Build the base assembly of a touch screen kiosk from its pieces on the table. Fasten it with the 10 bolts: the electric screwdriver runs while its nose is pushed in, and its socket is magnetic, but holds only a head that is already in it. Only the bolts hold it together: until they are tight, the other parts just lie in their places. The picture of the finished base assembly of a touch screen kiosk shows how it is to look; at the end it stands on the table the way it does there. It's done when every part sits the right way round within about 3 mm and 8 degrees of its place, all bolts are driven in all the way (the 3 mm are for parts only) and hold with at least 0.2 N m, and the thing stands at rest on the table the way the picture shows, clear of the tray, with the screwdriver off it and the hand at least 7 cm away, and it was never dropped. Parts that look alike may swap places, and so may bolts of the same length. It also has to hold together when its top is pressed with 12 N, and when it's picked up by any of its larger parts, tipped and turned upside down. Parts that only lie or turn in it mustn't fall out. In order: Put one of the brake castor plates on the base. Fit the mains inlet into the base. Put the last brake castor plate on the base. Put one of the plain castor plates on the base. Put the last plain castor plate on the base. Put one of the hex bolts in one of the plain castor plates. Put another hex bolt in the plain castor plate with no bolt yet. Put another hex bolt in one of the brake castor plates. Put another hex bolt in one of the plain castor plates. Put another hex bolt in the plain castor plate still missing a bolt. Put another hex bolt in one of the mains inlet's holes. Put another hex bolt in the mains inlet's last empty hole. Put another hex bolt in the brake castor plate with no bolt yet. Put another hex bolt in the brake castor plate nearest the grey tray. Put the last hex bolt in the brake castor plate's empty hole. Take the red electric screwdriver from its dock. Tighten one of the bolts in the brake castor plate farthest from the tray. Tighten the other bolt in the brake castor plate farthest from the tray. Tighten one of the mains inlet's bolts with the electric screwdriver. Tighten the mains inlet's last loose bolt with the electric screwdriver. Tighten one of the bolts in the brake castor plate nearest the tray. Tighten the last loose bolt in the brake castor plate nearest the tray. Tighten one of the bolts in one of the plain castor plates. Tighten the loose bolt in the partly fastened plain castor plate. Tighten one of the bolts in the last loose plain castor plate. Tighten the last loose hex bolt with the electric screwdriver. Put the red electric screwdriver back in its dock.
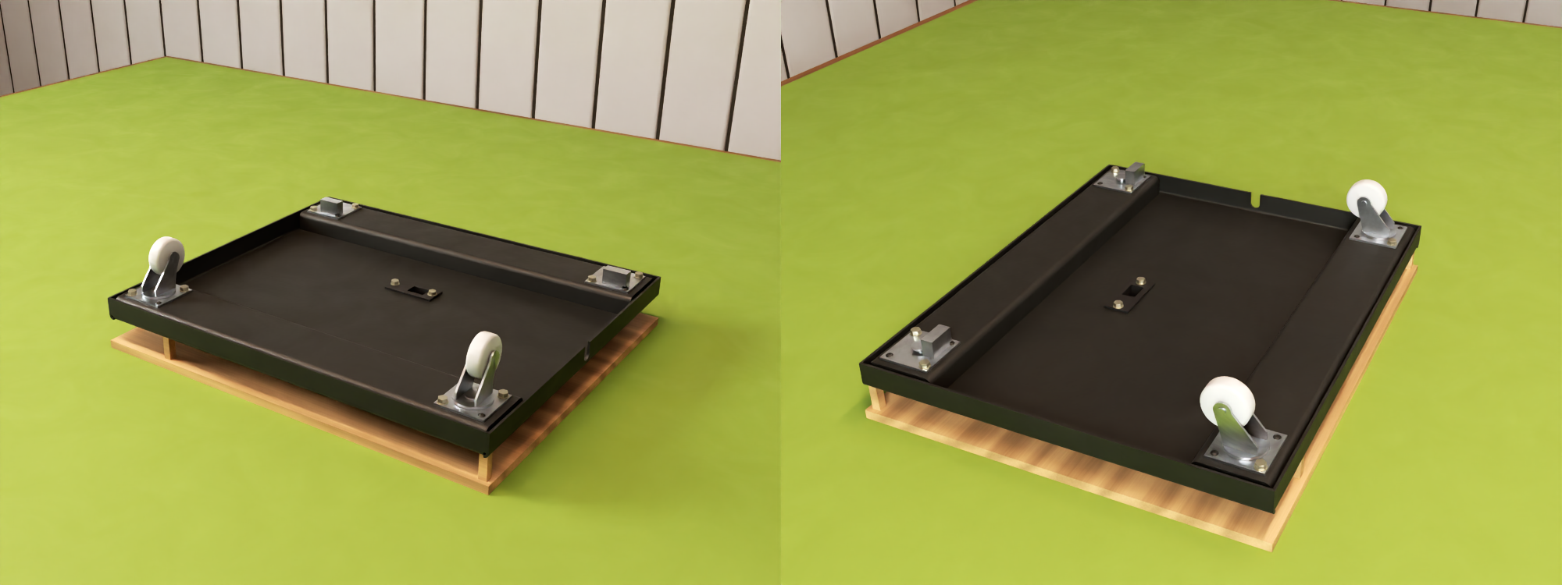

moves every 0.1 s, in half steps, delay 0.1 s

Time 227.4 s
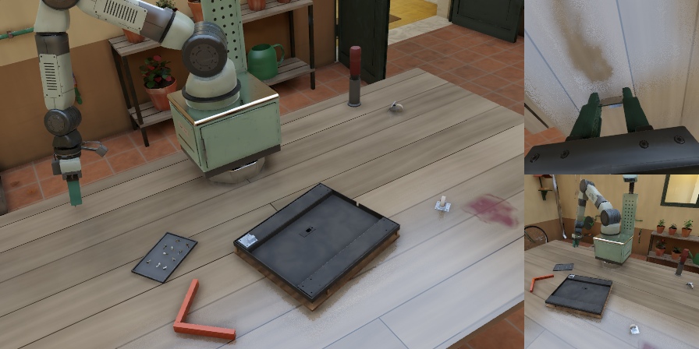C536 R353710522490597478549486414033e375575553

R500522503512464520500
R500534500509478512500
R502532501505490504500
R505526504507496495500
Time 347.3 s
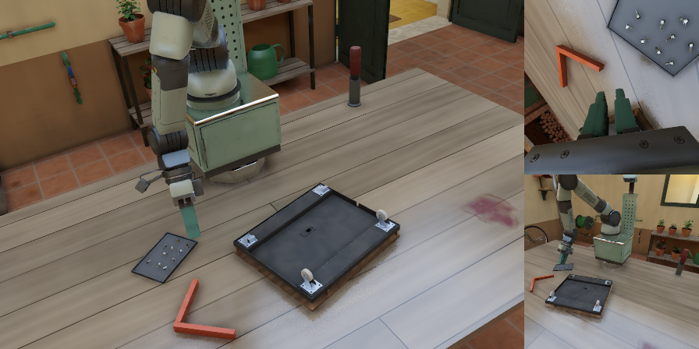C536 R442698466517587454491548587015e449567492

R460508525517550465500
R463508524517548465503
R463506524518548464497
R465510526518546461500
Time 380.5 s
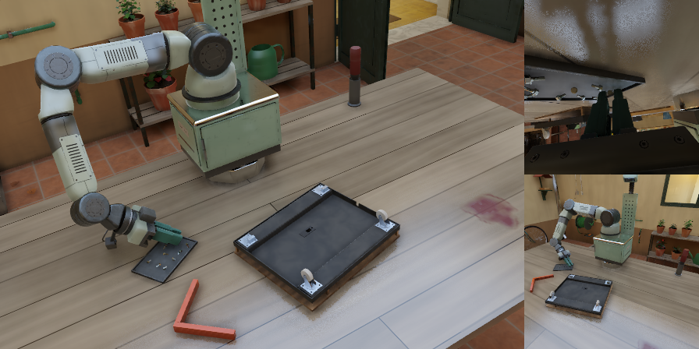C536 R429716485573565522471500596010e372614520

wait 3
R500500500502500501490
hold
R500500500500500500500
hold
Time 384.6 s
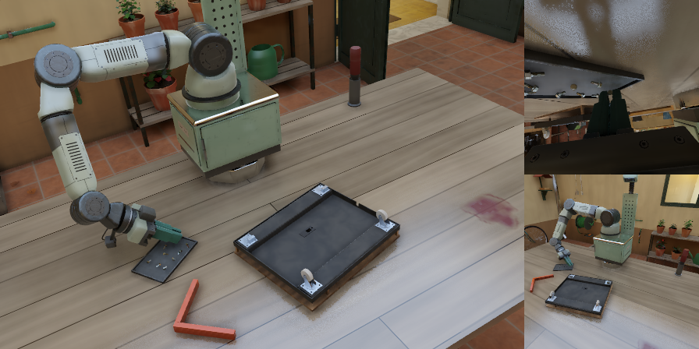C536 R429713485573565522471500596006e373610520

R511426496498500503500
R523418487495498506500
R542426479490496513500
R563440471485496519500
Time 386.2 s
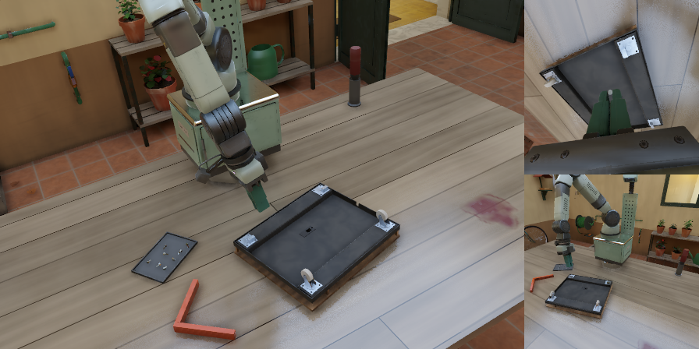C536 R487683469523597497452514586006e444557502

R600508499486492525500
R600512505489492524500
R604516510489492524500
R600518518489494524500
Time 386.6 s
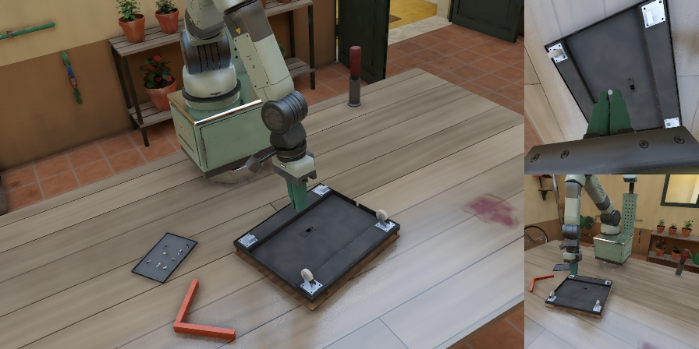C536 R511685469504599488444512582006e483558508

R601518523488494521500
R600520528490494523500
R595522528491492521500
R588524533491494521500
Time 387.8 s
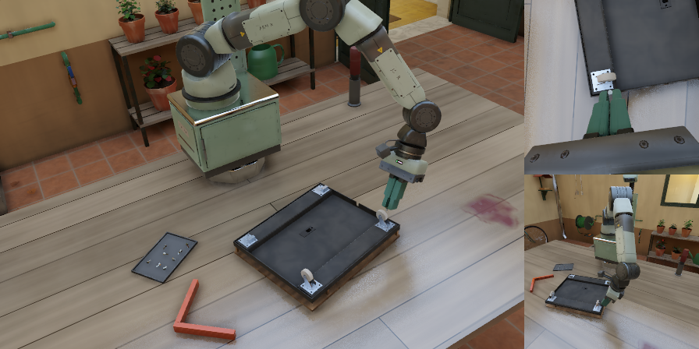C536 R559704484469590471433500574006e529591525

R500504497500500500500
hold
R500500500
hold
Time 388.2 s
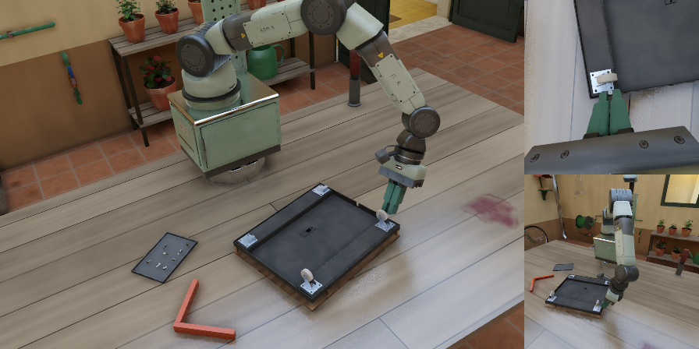C536 R559705484469590471433500574006e529592525

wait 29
R498502499
R497506498
R495508496
R494508495
R495506496
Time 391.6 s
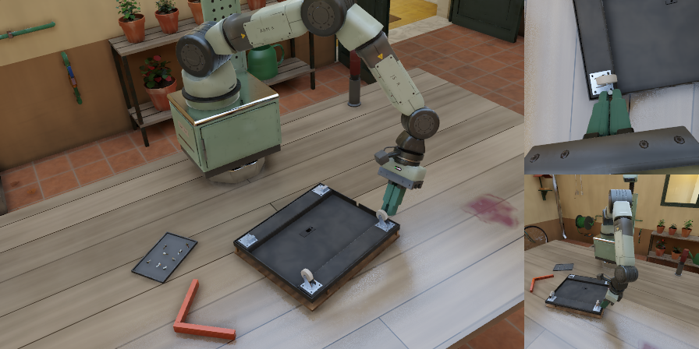C536 R559706483469590471433500574006e529592524

R496506499
hold
R500504500
R501504498
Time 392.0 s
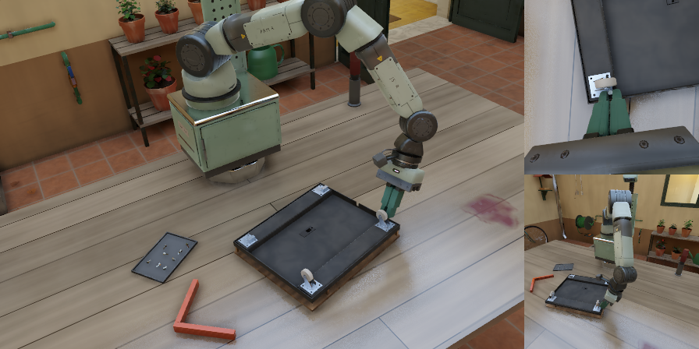C536 R558707483469590471433500574006e529593524

R500504500
R500504500
R500504500
hold
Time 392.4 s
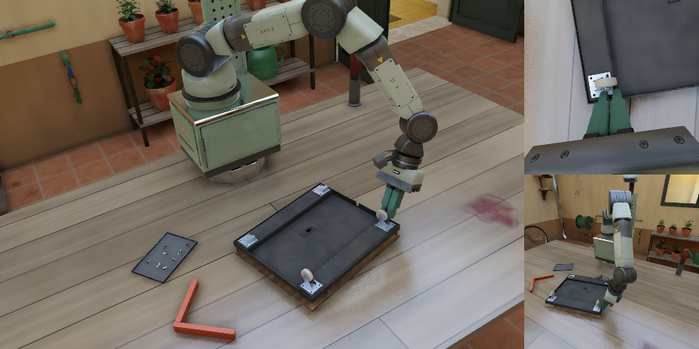C536 R558708483469590471433500574006e529594524

hold
R500500500
hold
hold
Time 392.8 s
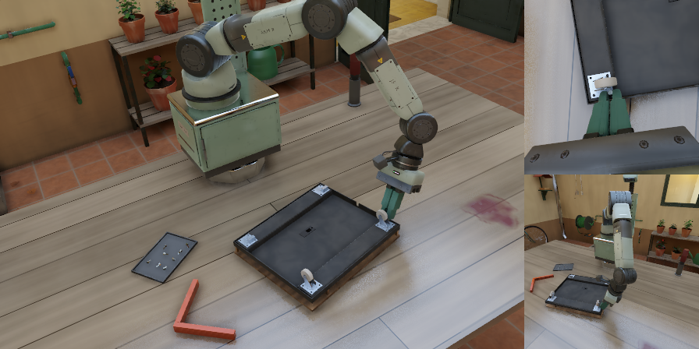C536 R558709483469590471433500574006e529594524

hold
hold
hold
R500500500500500500514
R500500500500500500504
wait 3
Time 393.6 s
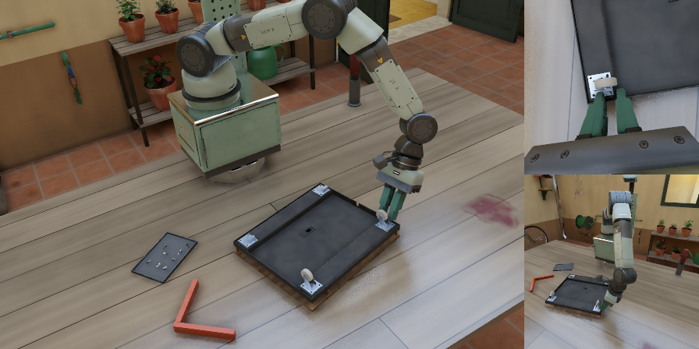C536 R558709483469590471433500574010e529594524

hold
hold
hold
hold
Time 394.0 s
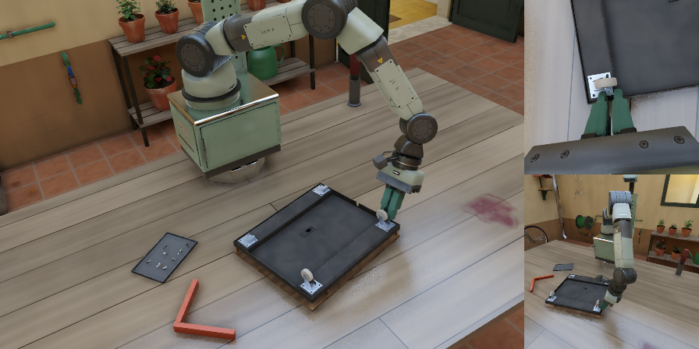C536 R558709483469590471433500574010e529594524

hold
hold
hold
Re498502493
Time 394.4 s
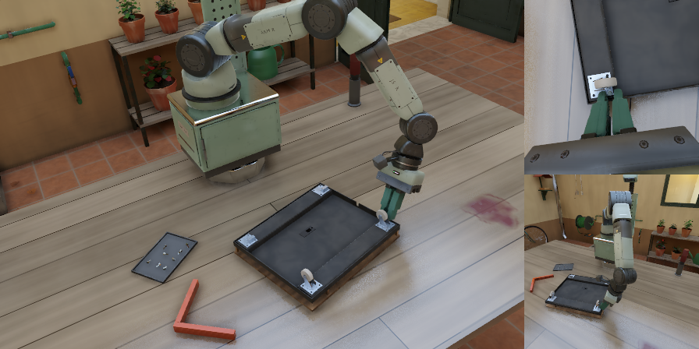C536 R558709483469590471433500574010e529594524

hold
hold
hold
hold
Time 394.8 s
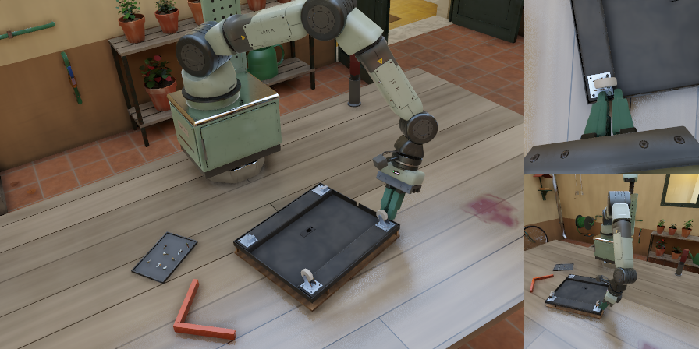C536 R558709483469590471433500574010e529594523

hold
hold
hold
hold
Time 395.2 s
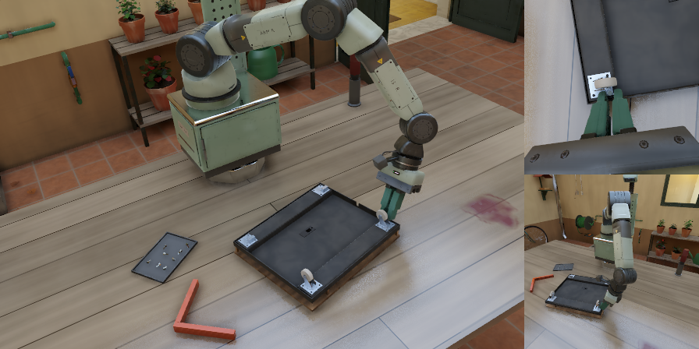C536 R558709483469590471433500574010e529594523

hold
hold
hold
hold
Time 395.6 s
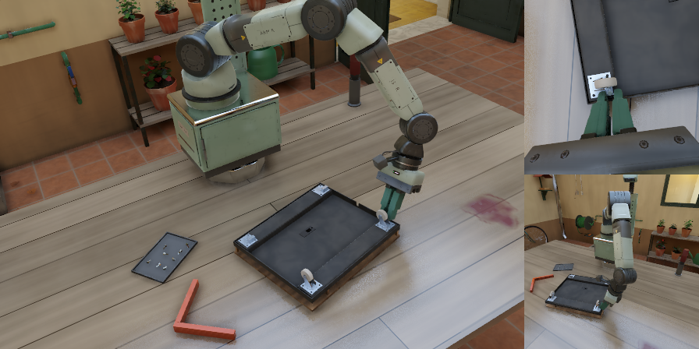C536 R558709483469590471433500574010e529594523

hold
hold
hold
hold
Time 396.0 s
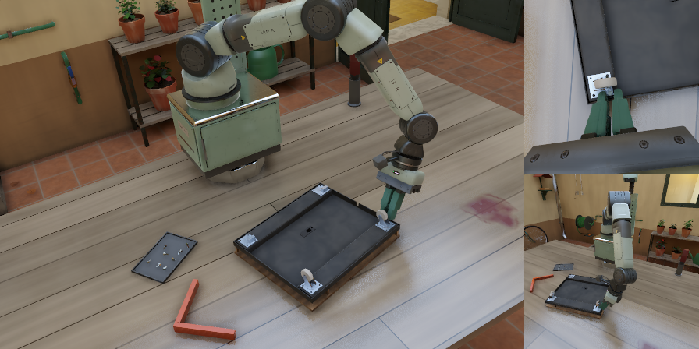C536 R558709483469590471433500574010e529594523

hold
hold
hold
hold
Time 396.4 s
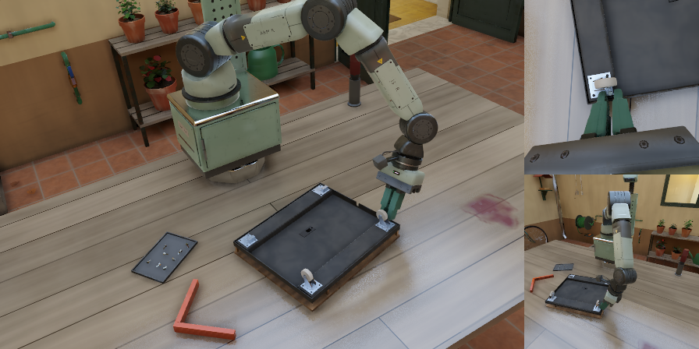C536 R558709483469590471433500574010e529594523

hold
hold
hold
hold
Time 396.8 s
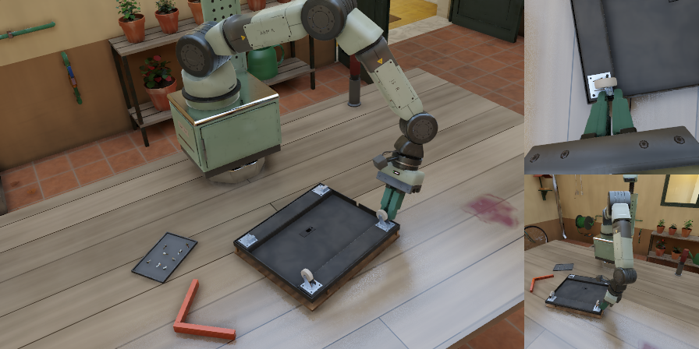C536 R558709483469590471433500574010e529594523

hold
hold
hold
hold
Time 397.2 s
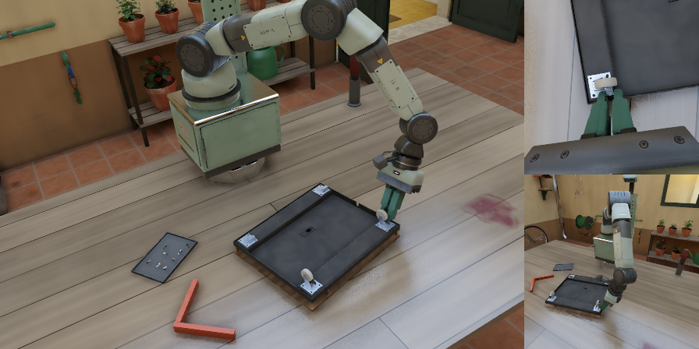C536 R558709483469590471433500574010e529594523

hold
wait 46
R500496500
R502484501
R498468503498502499500
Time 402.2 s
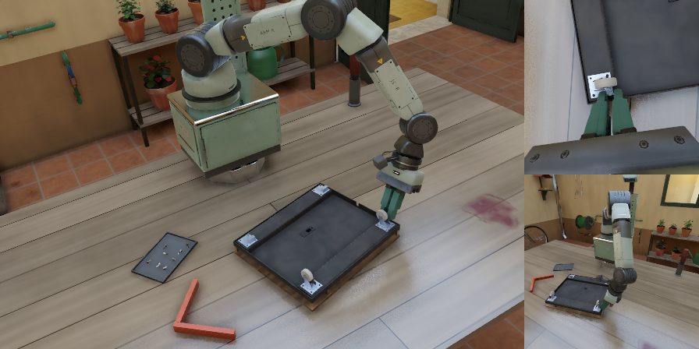C536 R558708483469590471433500574010e529593524

R487448500497510498500
R468436493494520495500
R444440481488530493500
R423448472485538490500
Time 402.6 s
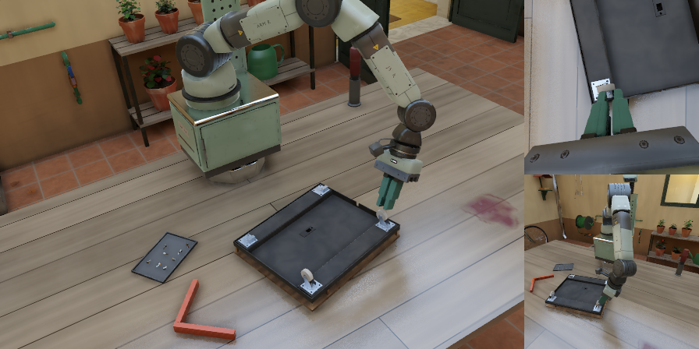C536 R553697482468590471440505580010e524581525

R409462470486542489500
R403468468484546488500
R402470469480550487500
R406472475480552487500
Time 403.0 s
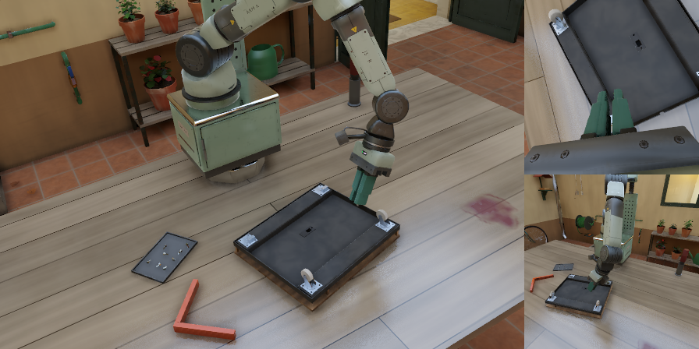C536 R534689476467590470470520593010e516570527

R403476478481552485500
R402480479478552486500
R404482480478554486500
R405482482478556486500
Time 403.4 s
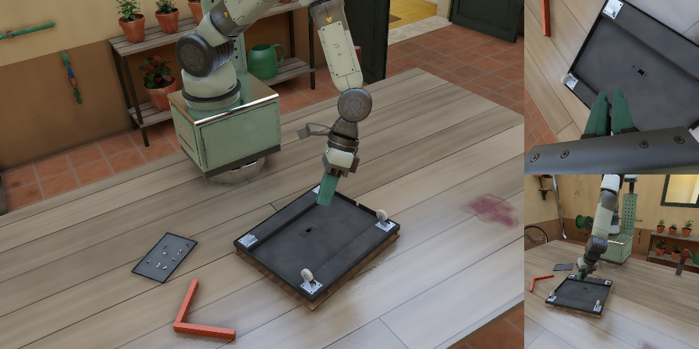C536 R516685472465589470504534594010e512565528

R404484483477556484500
R410488488477554484500
R413492491478552486500
R413496491478552486500
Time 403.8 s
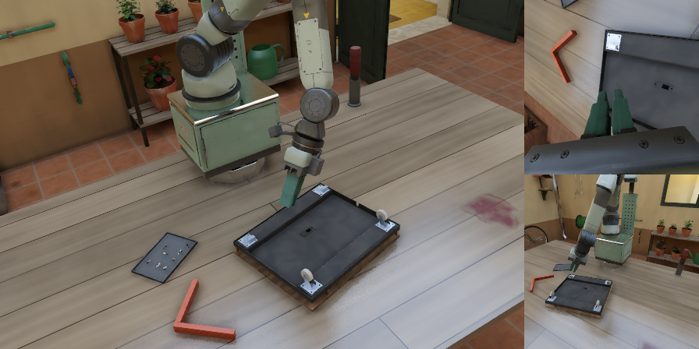C536 R494681468463588470549546574010e509561529

R412500492477554484500
R412504492475556483500
R414504493474554485500
R414504493474554485500
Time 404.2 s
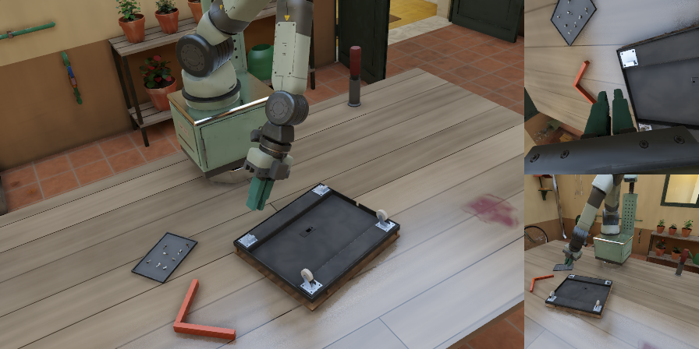C536 R478681467462587470575548545010e509561528

R417506493477552484500
R418510492475552483500
R420512496474554485500
R424514496474552485500
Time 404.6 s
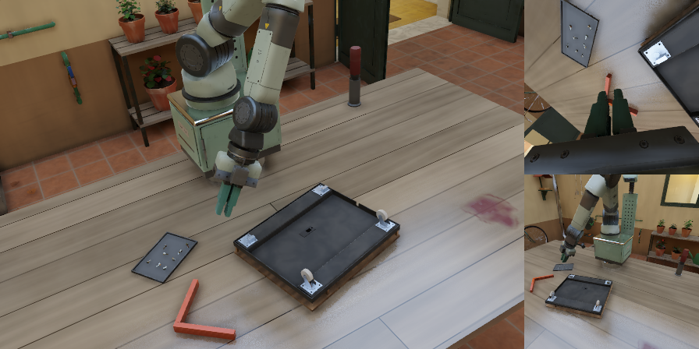C536 R458683465460586469591542498010e507565519

R422518495475552483500
R420522496475552483500
R418528497475552483500
R422534500474550485500
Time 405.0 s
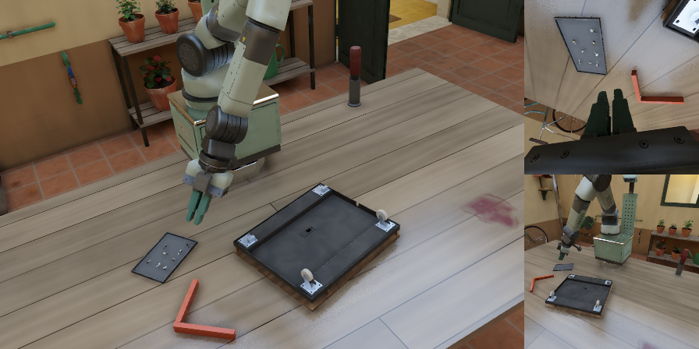C536 R441687465458585469586526457010e498568507

R417540499472552483500
R424544496474548485500
R434554497478540486500
R451556497485528490500
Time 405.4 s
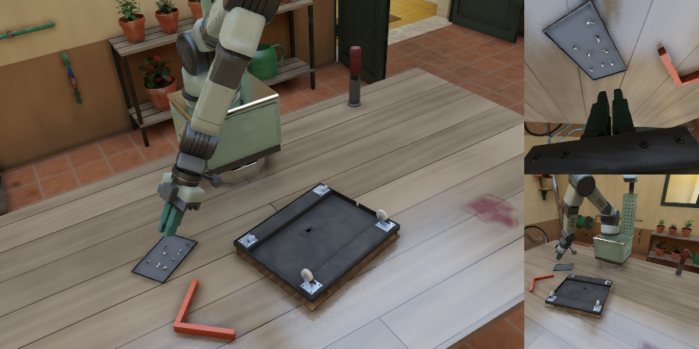C536 R424696464456584468566506425010e485576493

R476546499491514495500
R494530501
hold
R501502498
